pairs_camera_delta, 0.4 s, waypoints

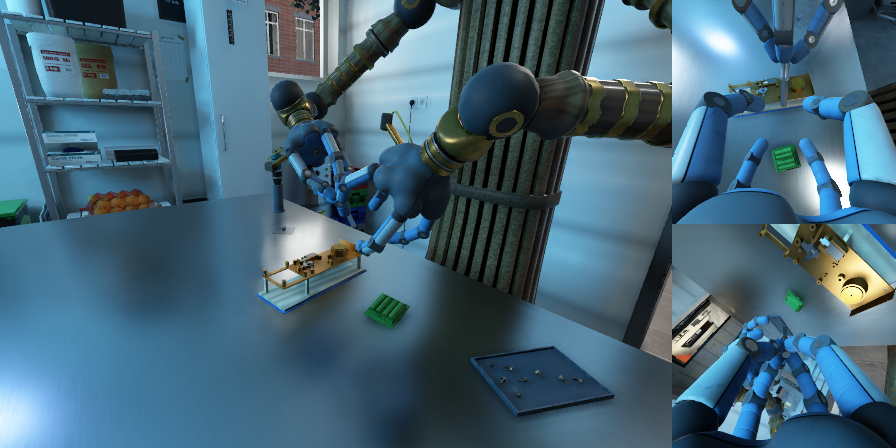R 2 -66 638, 42 83 -37, 83 -18 53, 4, tips 0 -10 178, 13 0 178, 0 14 179, -11 1 178. L 63 -2 569, -43 48 76, 28 -73 62, 80, tips 0 50 179, 50 0 179, 0 -50 179, -50 0 179. Base. Camera 345, 1 -95 -32

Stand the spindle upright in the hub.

R: position x=-3 y=+2 z=-2 rotation rx=+7.5 ry=+7.0 rz=-0.7 grip=-4 thumb thumb_x=+2 thumb_y=+25 thumb_z=-17 index index_x=-41 index_y=+3 index_z=-35 middle middle_x=+2 middle_y=-43 middle_z=-35 ring ring_x=+39 ring_y=+2 ring_z=-33 | L: position x=+19 y=-19 z=-33 rotation rx=-1.5 ry=+1.3 rz=+0.7 thumb thumb_x=+0 thumb_y=+0 thumb_z=+0 index index_x=+0 index_y=+0 index_z=+0 middle middle_x=+0 middle_y=+0 middle_z=+0 ring ring_x=+0 ring_y=+0 ring_z=+0 | base forward=+0 left=+0 turn_left=+0.0
